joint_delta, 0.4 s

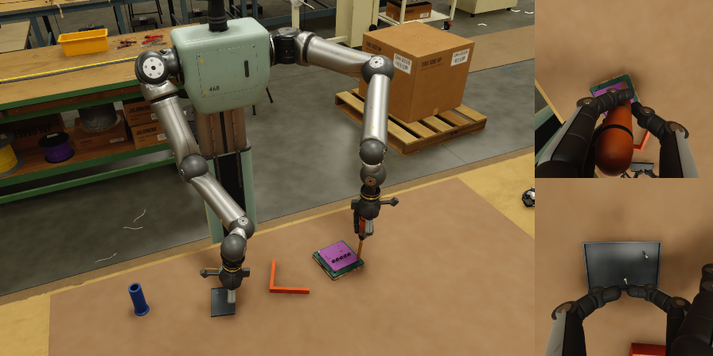R joints 26 -7 -17 53 56 -85 153, 550 -174 25, -9 -13 -99, -98 18 7, 6, tips 0 -13 128, 23 102 129, 0 11 130, -23 103 129. L joints 90 36 -122 77 -60 9 -65, 573 297 168, -4 -1 -100, 95 -31 -4, 25, tips 0 18 143, 23 4 141, 0 -25 148, -23 -3 145. Torso joints 884. Base. Camera 1501 -323 1190, -77 25 -59, 34 94 -5

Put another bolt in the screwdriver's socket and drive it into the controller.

R501500500498499501501501t500500500i500500500m500500500r500500500 L497497499493502501497485t500485494i500500500m500531486r500495502 B500500500
